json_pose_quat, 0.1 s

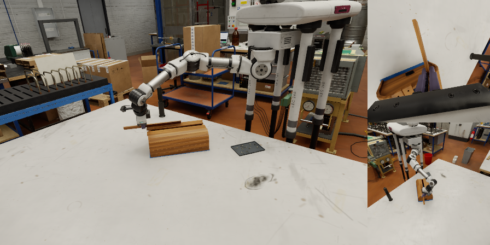R 825 -260 128, -19 -44 -88, -36 -80 48, 5. Base. Camera 1220 817 661, -47 -77 -42, -84 54 -5
{"arm": {"position": [0.825, -0.260, 0.128], "rotation": [0.242, 0.948, -0.201, -0.051], "gripper": 0.005}, "base": [0.000, 0.000, 0.000]}

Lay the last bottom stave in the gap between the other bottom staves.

{"arm": {"position": [0.825, -0.261, 0.127], "rotation": [0.330, 0.921, -0.195, -0.071]}}
